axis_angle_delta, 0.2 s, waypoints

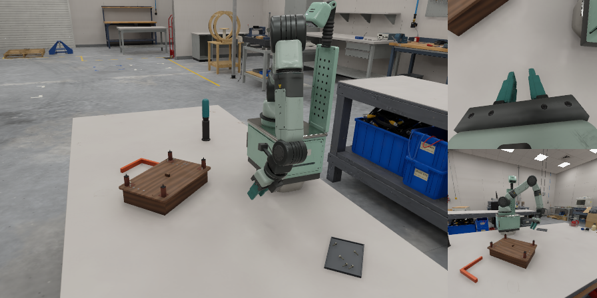R 219 224 104, 16 -54 -83, -96 -29 0, 28. Camera 673 1123 659, -33 -87 -37, -94 35 1

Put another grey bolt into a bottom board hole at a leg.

position: -1.7 2.3 -0.1; rotation: -0.29 -0.12 0.95 12.1
